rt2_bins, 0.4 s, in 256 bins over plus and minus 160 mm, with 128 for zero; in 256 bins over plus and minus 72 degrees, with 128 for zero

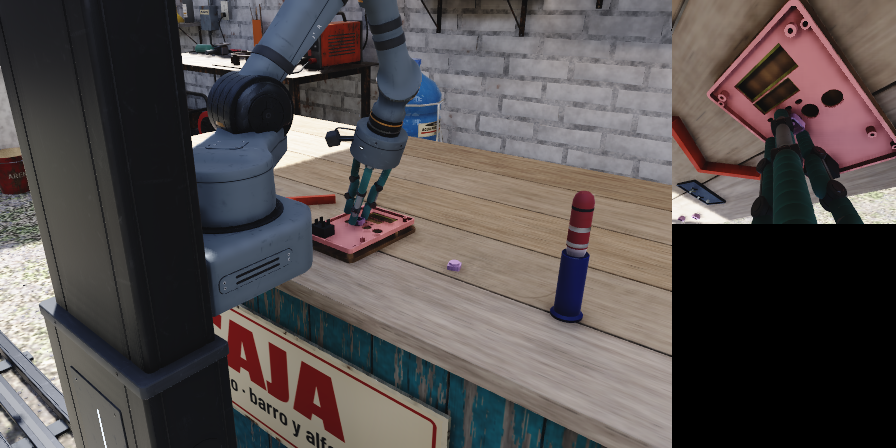R 473 129 806, -1 34 -94, -2 -94 -34, 27. Base. Camera -362 -597 1242, 67 63 -38, 68 -73 -2

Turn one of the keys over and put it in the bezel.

0 128 128 125 128 128 128 171 128 128 128
